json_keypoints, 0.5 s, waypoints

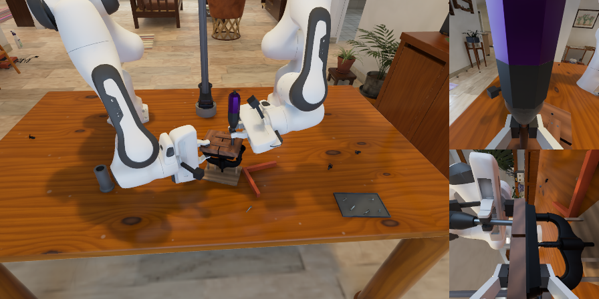R 453 -4 133, -40 92 0, 0 0 -100, 34. L 456 83 203, 15 -98 -13, -98 -16 8, 10. Camera 1118 3 669, -78 6 -63, 7 100 1
{"right": {"points": [500.9, -113.7, 132.7, 453.1, -3.6, 159.6, 453.1, -3.6, 105.9]}, "left": {"points": [438.2, 200.8, 218.3, 441.6, 80.7, 203.7, 471.3, 85.7, 201.5]}}

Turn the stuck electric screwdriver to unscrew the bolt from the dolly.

{"right": {"points": [501.1, -113.8, 132.7, 453.4, -3.8, 142.7, 453.4, -3.7, 122.7]}, "left": {"points": [407.1, 192.7, 218.0, 445.0, 79.5, 202.6, 463.2, 87.6, 200.9]}}
